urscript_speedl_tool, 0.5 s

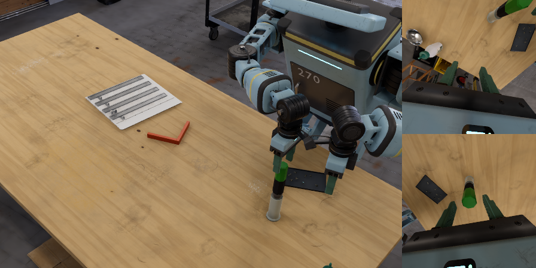R 281 1032 1116, 1 100 0, -64 1 -77, 61. L 390 974 976, 0 100 0, 40 0 92, 50. Base. Camera 2036, 2 64 77, 100 -3 0

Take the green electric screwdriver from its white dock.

speedl(in_tool([-0.002, 0.001, 0.109, 0.00, 0.00, 0.00]), a=5) # right
rq_move(138) # right
speedl(in_tool([0.000, 0.000, 0.000, 0.00, 0.00, 0.00]), a=5) # left
rq_move(138) # left
set_base([0.000, 0.000, 0.000])
